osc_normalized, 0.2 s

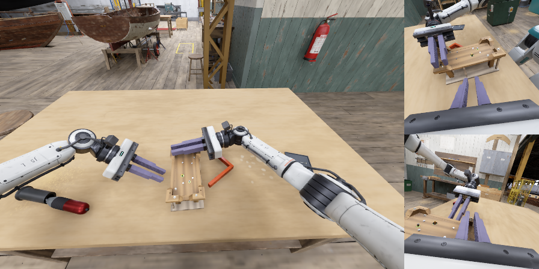R 511 89 861, -17 98 -9, 98 18 5, 14. L 441 140 804, -7 -76 -64, -100 9 0, 20. Base. Camera 153 -3 1273, 73 -2 -68, -3 -100 0

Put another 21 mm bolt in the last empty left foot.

[-0.001, 0.000, 0.028, 0.000, 0.000, 0.000, 0.79, 0.000, 0.000, 0.000, 0.000, 0.000, 0.000, 0.68, 0.000, 0.000, 0.000]
